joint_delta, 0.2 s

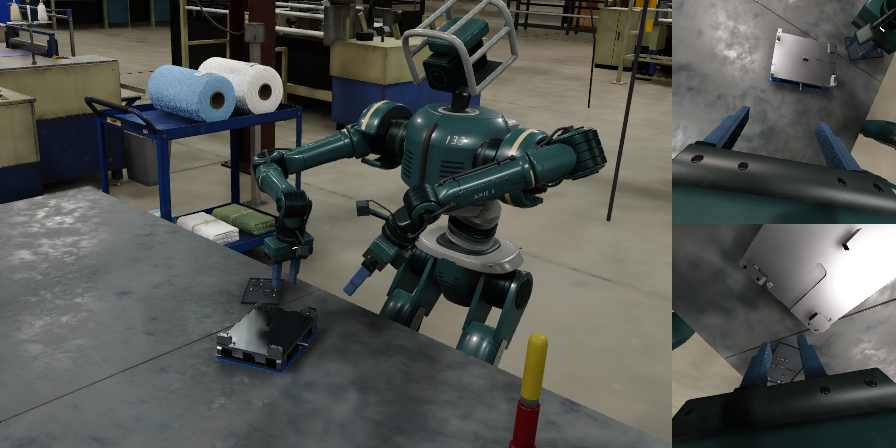R joints 70 34 -80 99 -108 102 -19, 447 -167 99, -5 -18 -98, 99 -16 -2, 36. L joints -59 138 49 97 134 -41 -40, 523 139 231, 19 -52 -83, -94 -35 0, 90. Torso joints 373. Base. Camera 1496 991 816, -68 -65 -34, -70 72 3

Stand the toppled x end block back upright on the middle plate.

R513474503412531506592502 L498500500499500501499500 T502
